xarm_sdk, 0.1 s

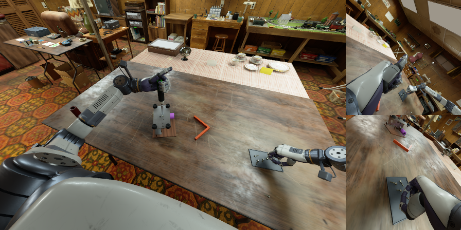R 512 -362 35, -9 4 -100, 46 89 0, 0, tips 18 41 106, 19 50 107, 7 45 63, -10 43 56, -22 42 51. L 514 195 337, -26 -97 -2, -97 26 -3, 0, tips 66 -95 79, 22 -35 64, 5 -33 67, -11 -33 67, -28 -42 74. Base. Head 22 49. Camera 122 29 651, 60 24 -76, 37 -93 0
right.set_servo_cartesian([512.5, -361.8, 34.7, -179.7, -5.6, 152.3])
right.set_gripper_position(0)
right.move_thumb(17.8, 41.3, 106.1)
right.move_index(19.4, 50.0, 107.3)
right.move_middle(6.7, 44.7, 63.0)
right.move_ring(-10.2, 43.1, 55.9)
right.move_little(-21.6, 41.8, 50.6)
left.set_servo_cartesian([513.5, 194.8, 337.2, -132.3, -88.0, -152.8])
left.set_gripper_position(0)
left.move_thumb(65.7, -95.0, 79.4)
left.move_index(22.2, -35.3, 64.3)
left.move_middle(4.8, -33.4, 67.1)
left.move_ring(-11.1, -32.8, 67.0)
left.move_little(-28.4, -41.7, 73.6)
base.move(0.0, 0.0, 0.0)
head.move(22.0, 49.4)

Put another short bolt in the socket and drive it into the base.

right.set_servo_cartesian([512.3, -361.8, 34.7, -179.7, -5.6, 152.3])
right.set_gripper_position(2)
right.move_thumb(20.7, 58.4, 94.3)
right.move_index(23.4, 35.1, 95.5)
right.move_middle(6.7, 44.8, 63.7)
right.move_ring(-10.4, 43.4, 56.5)
right.move_little(-21.3, 41.3, 51.3)
left.set_servo_cartesian([513.2, 194.8, 337.5, -139.0, -87.7, -146.0])
left.move_thumb(64.1, -96.0, 79.6)
left.move_index(22.0, -38.7, 59.1)
left.move_middle(4.8, -37.8, 60.6)
left.move_ring(-11.3, -35.5, 61.7)
left.move_little(-28.5, -41.5, 71.8)
head.move(21.9, 49.4)
